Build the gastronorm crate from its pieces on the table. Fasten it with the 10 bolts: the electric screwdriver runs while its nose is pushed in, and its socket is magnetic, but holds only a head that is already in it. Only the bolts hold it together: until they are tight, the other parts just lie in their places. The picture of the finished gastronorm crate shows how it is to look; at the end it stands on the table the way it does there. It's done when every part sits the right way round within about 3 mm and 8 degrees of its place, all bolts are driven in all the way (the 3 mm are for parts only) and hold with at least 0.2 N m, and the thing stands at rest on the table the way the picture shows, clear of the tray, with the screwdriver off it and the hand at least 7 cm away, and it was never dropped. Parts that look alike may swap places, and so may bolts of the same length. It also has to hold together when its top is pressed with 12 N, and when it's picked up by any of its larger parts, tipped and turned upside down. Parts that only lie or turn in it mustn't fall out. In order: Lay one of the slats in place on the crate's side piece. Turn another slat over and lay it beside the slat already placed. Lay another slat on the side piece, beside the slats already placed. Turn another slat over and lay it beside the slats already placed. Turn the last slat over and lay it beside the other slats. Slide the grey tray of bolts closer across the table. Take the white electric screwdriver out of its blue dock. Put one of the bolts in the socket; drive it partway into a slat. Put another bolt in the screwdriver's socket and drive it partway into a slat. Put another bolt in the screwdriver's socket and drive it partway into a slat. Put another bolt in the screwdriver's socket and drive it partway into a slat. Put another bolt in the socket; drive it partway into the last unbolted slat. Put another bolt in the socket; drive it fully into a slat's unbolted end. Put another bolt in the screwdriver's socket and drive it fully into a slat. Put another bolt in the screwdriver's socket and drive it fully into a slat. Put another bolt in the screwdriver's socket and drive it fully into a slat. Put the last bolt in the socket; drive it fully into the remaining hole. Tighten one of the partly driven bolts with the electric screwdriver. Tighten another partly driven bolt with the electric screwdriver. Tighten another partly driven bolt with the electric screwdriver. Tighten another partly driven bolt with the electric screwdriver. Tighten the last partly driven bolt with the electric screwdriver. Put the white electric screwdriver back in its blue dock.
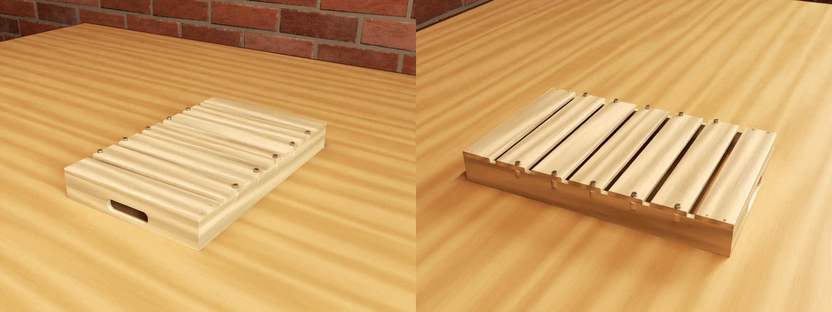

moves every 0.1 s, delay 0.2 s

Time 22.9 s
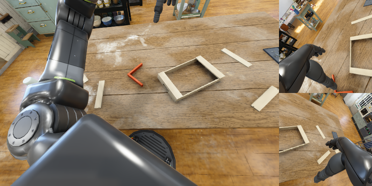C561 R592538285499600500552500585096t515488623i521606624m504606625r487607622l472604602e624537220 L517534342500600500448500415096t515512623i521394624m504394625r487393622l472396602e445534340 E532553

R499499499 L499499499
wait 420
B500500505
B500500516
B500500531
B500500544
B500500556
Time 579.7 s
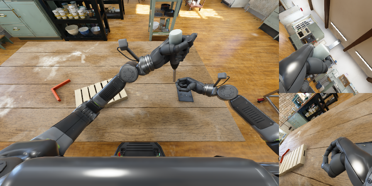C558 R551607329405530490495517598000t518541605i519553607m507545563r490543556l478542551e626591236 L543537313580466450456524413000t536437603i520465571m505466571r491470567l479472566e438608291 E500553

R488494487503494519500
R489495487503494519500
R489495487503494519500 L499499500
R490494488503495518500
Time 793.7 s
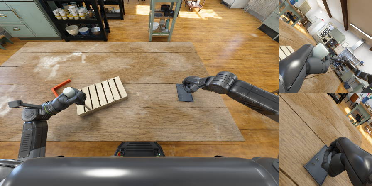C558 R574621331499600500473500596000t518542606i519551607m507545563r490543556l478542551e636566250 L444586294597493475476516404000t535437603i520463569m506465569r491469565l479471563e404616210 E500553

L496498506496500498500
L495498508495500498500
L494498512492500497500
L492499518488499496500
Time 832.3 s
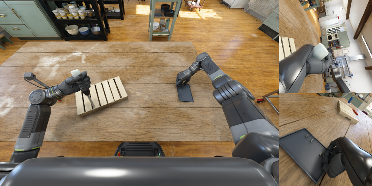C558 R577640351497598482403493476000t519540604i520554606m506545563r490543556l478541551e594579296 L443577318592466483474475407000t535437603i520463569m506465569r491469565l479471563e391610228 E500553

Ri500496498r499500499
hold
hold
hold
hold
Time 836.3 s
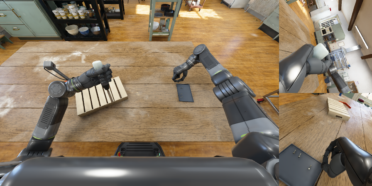C558 R567629357502594466400500496000t519540605i520553607m506545563r489543556l478541551e591576303 L478563317590470468462487408000t535437603i520463569m506465569r491469565l479471563e396613250 E500553

R475481508490516498500 L549477498504502503500
R475483507489516499500 L548478499504502502500
R477483507489515500500 L546478499504501501500
R478483507489515501500 L547478500504501500500
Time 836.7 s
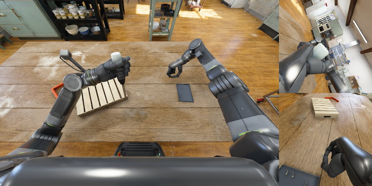C558 R556621360496588452402506518000t519541605i520553607m506545563r489543556l478541551e585574306 L499555316589474462458491410000t535437603i520463569m506465569r491469565l479471563e402611268 E500553

R479483506488515503500 L548478499505500497500
R481484506488514504500 L549479498506500494500
R482485505488513505500 L549479495508500492500
R483486503488513506500 L549479493509500491500e549502518
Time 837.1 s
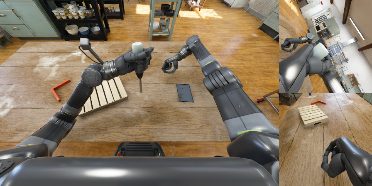C558 R547615363483578440408508537000t519541605i520553607m506545563r489543556l478541551e579571309 L518546315587473458456499410000t535437603i520463569m506465569r491469565l479470563e418610281 E500553

R485487502488513507500 L545481493509500490500e536493520
R486488501488513508500 L541484494509501490500e524484524
R487489499488512509500 L530489496507500493500e515485520
R488489496488512509500 L519492498505499495500
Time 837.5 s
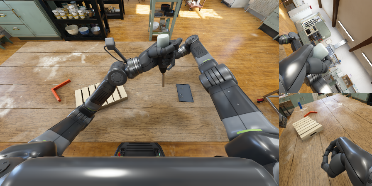C558 R540609365465564432415508552000t519541605i520553607m506545563r489543556l478541551e576571310 L537539312582467453456516412000t535437603i520463569m506465569r491469565l479470563e433608290 E500553

R490491494488512510500 L509495499
R492491492489512510500e522524483
R494492490489512510500
R495493487489512511500
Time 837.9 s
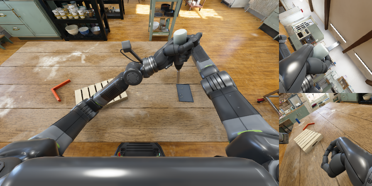C558 R535605364445546430424507564000t519541605i520553607m506545563r489543556l478541551e583579305 L544536312580464451457524413000t535437603i520463569m506465569r491469565l479470563e437606293 E500553

R497495484489512512500
R500496481490512512500
R502497476491512512500
R503498472492512512500
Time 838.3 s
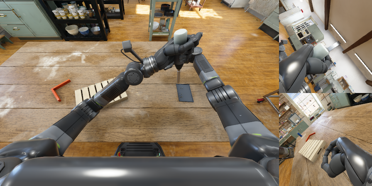C558 R533602359428526435435507575000t519541605i520553607m506545563r489543556l478541551e593592293 L544536312580464451457524413000t535437603i520463569m506465569r491469565l479470563e437606293 E500553

R505499467493513512500
R507500463494514512500e527524444
R510502458495514513500 L499498498501500500500
R512504455496513513500
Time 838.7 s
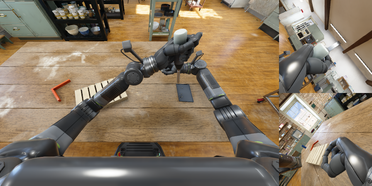C558 R534600348415507448448506585000t519541605i520553607m506545563r489543556l478541551e603603272 L544536312580464451457524413000t535437603i520463569m506465569r491469565l479470563e436606293 E500553

R514505452497513513500 Lm499489490
R515503451499513512500
R513500458500511511500
R510497467500508508500e502503453
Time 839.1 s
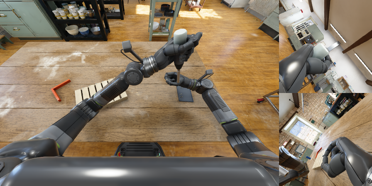C558 R539601330407488466465503594000t519541605i520553607m506545563r489543556l478541551e610610244 L544536312580464451458524413000t535437603i520463569m505465569r491469565l479470563e436605293 E500553

R506496479500505506500
R502496490 Lr498487490
R500497496
Lm500489490
